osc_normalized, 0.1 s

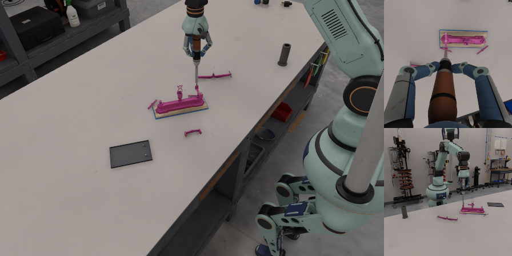R 561 12 236, -1 2 -100, 91 42 0, 22, tips 0 -26 146, 14 6 142, -15 7 142. Base. Camera -13 787 836, 42 -55 -73, -80 -60 -1

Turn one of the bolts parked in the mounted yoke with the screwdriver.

[-0.001, 0.003, -0.003, 0.000, 0.000, 0.000, 0.90, 0.000, 0.000, 0.000, 0.000, 0.000, 0.000, 0.000, 0.000, 0.000, 0.000, 0.000, 0.000]
